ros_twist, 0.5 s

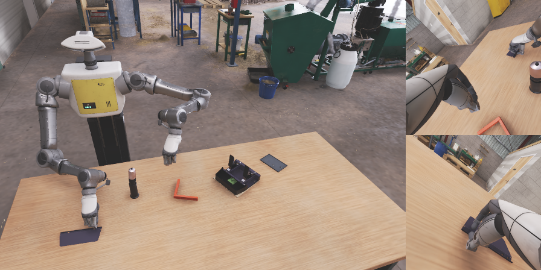R 704 -39 784, 18 -1 -98, 98 -6 18, 0, tips 18 39 122, 19 63 124, 7 47 80, -11 44 71. L 608 337 1018, 0 0 -100, -91 42 0, 0, tips 19 -46 122, 20 -56 123, 7 -48 70, -11 -45 63. Base. Camera 1580 218 1892, -78 23 -58, 25 97 4

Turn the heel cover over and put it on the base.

right_twist: {linear: {x: 0.001, y: 0.000, z: -0.006}, angular: {x: 0.00, y: 0.00, z: 0.00}}
right_gripper: {position: 0.000}
right_thumb: {thumb_x: 0.000, thumb_y: 0.000, thumb_z: 0.000}
right_index: {index_x: 0.000, index_y: 0.000, index_z: 0.000}
right_middle: {middle_x: 0.000, middle_y: 0.000, middle_z: 0.000}
right_ring: {ring_x: 0.000, ring_y: 0.000, ring_z: 0.000}
left_twist: {linear: {x: 0.000, y: 0.000, z: 0.000}, angular: {x: 0.00, y: 0.00, z: 0.00}}
left_gripper: {position: 0.001}
left_thumb: {thumb_x: 0.000, thumb_y: 0.000, thumb_z: 0.000}
left_index: {index_x: 0.000, index_y: 0.000, index_z: 0.000}
left_middle: {middle_x: 0.000, middle_y: 0.000, middle_z: 0.000}
left_ring: {ring_x: 0.000, ring_y: 0.000, ring_z: 0.000}
cmd_vel: {linear: {x: 0.000, y: 0.000}, angular: {z: 0.000}}
